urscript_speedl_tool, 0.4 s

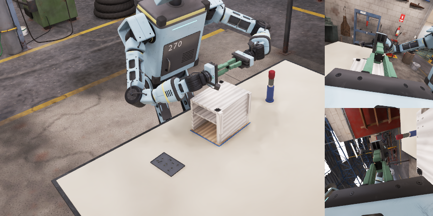R 226 935 1642, 81 0 59, 0 100 0, 20. L 244 934 1656, -81 0 -59, -59 -1 81, 26. Base. Camera 1272, -6 57 82, 100 10 0

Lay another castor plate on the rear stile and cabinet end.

speedl(in_tool([0.000, 0.000, -0.002, 0.00, 0.00, 0.00]), a=5) # right
rq_move(192) # right
speedl(in_tool([0.000, 0.000, 0.000, 0.00, 0.00, 0.00]), a=5) # left
rq_move(207) # left
set_base([0.000, 0.000, 0.000])
